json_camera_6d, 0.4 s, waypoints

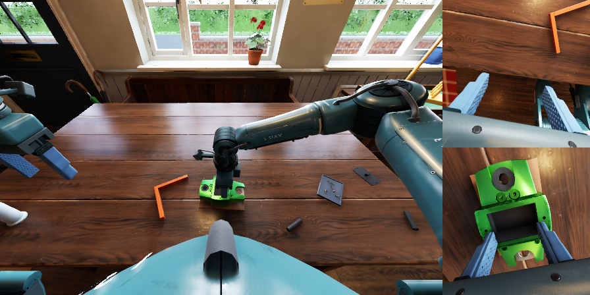R 12 134 516, 0 72 70, 7 -70 71, 58. L -348 48 296, 1 73 68, 100 4 -6, 76. Base. Head 0 43. Camera 522, 0 -73 -68
{"right": {"position": [0.012, 0.134, 0.516], "rotation": [-0.998, -0.047, 0.050, 0.069, -0.696, 0.715], "gripper": 0.058}, "left": {"position": [-0.348, 0.048, 0.296], "rotation": [0.068, -0.678, 0.732, 0.998, 0.041, -0.056], "gripper": 0.076}, "base": [0.000, 0.000, 0.000], "head": [-0.001, 0.752]}

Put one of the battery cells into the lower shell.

{"right": {"position": [0.011, 0.135, 0.518], "rotation": [-0.998, -0.046, 0.050, 0.068, -0.685, 0.725], "gripper": 0.048}, "left": {"position": [-0.348, 0.048, 0.296], "rotation": [0.063, -0.674, 0.736, 0.998, 0.041, -0.047], "gripper": 0.076}, "base": [0.000, 0.000, 0.000], "head": [-0.001, 0.751]}
